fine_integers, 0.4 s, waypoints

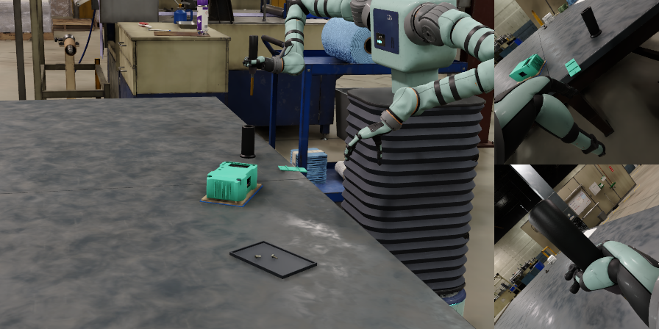R 494 -251 226, 70 71 3, 71 -70 -3, 0, tips 13 50 97, 19 37 102, 3 26 98. L 295 332 40, 3 -21 -98, -100 2 -4, 81, tips 13 10 103, 20 -86 105, 6 -89 105. Base. Camera 1117 2154 566, -25 -93 -27, -97 25 3
49398,-25068,22595,-17250,-6920,-17535,0,1258,4960,9663,1897,3712,10174,326,2629,9826,29453,33207,4019,21043,-21449,2663,8060,1274,1016,10306,1965,-8580,10538,566,-8946,10507,0,0,0

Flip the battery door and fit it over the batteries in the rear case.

49287,-25084,22699,-17300,-6936,-17486,0,1427,6166,8960,1493,2699,9564,232,2365,9644,29381,33186,4084,21048,-21443,2667,8060,1262,939,10365,1998,-8876,10402,506,-8909,10529,40,-2,0
